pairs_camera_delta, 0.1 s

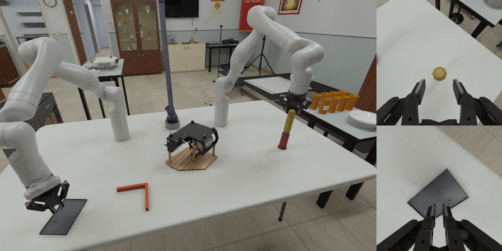R -469 286 679, 3 84 54, -67 42 -62, 13. L 520 -84 952, 26 55 80, 86 24 -45, 55. Camera 1410, -1 -87 -49

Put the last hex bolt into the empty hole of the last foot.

R: position x=-18 y=+27 z=-1 rotation rx=-3.4 ry=+3.5 rz=+3.0 | L: position x=+0 y=+0 z=+0
